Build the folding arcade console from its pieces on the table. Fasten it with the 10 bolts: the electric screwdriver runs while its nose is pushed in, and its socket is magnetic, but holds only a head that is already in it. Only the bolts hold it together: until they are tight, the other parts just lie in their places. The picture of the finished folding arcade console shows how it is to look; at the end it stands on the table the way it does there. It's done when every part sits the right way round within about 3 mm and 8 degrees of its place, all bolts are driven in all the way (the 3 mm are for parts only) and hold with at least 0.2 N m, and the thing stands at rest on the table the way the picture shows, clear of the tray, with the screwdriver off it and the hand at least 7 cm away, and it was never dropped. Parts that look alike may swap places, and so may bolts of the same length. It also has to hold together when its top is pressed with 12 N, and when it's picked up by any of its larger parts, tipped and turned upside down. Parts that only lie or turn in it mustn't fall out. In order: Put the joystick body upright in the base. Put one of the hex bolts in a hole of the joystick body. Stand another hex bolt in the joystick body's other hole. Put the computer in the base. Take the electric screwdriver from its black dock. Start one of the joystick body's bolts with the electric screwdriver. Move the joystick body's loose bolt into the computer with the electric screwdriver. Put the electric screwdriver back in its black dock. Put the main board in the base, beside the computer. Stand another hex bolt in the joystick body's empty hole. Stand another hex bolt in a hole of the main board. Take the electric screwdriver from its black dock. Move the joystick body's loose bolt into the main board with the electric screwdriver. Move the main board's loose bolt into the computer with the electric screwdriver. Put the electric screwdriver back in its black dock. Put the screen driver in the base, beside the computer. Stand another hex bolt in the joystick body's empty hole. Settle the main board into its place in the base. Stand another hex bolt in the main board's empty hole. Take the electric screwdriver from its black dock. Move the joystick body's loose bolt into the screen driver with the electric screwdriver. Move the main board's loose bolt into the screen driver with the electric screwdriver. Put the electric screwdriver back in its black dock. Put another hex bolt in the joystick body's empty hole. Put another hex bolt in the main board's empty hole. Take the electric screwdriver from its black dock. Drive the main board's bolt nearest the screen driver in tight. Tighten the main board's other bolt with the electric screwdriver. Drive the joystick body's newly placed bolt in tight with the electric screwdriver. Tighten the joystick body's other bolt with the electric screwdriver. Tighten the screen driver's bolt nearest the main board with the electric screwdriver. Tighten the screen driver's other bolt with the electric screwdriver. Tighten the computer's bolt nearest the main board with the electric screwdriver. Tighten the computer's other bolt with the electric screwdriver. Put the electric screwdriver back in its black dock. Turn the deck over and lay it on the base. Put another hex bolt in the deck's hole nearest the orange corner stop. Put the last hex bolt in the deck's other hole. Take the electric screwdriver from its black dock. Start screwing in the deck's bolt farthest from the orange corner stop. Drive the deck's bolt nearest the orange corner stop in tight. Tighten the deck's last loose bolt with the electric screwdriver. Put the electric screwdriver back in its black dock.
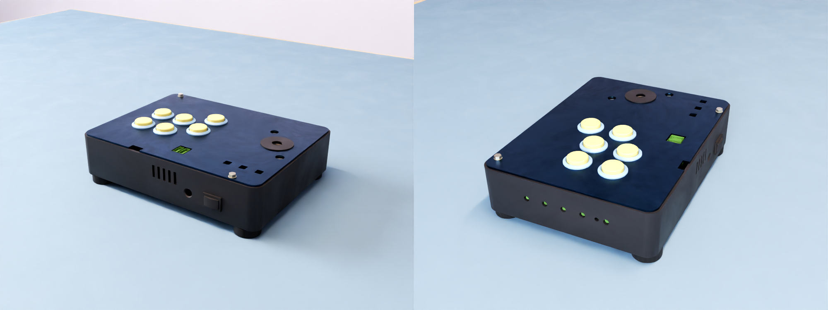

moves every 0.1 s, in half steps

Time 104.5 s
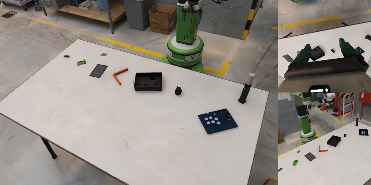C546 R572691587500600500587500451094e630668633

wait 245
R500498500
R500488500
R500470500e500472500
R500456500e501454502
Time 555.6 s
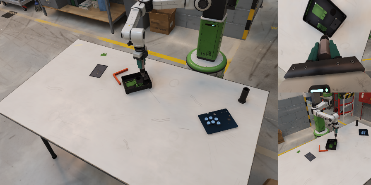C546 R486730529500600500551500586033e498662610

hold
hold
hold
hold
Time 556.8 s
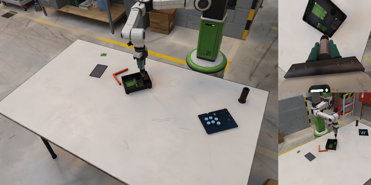C546 R486730529501600500551500586033e498662610

hold
hold
hold
hold
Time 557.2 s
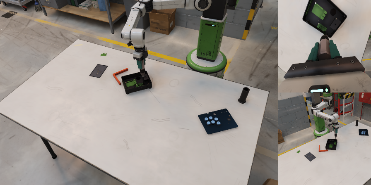C546 R486730528500600500551500586033e498662610

R500506500
hold
hold
R501504502
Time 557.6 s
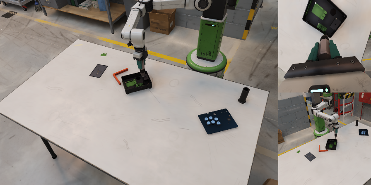C546 R486730528501600500551500586033e498662609

hold
R500500500
R500498500
hold
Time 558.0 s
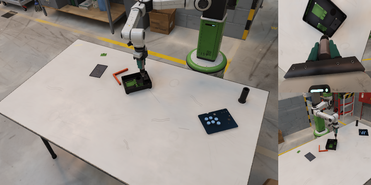C546 R486730528501600500551500586033e498662610

R500500500
hold
hold
hold
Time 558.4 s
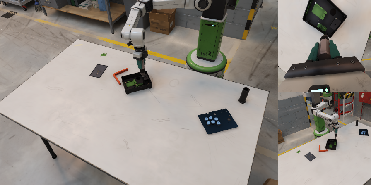C546 R486730528501600500551500586033e498662610

hold
hold
hold
hold
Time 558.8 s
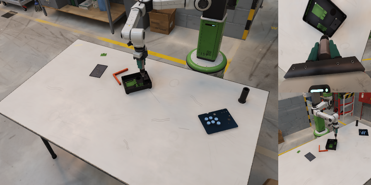C546 R486730528501600500551500586033e498662610

hold
hold
hold
hold
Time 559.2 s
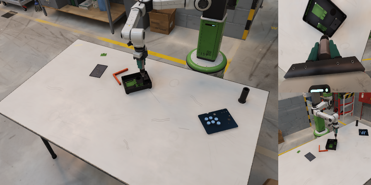C546 R486730528501600500551500586033e498662610

hold
hold
hold
hold
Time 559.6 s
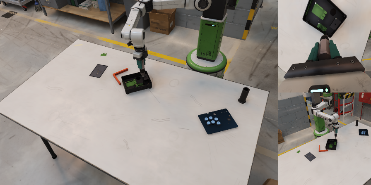C546 R486730528501600500551500586033e498662609

hold
hold
hold
hold
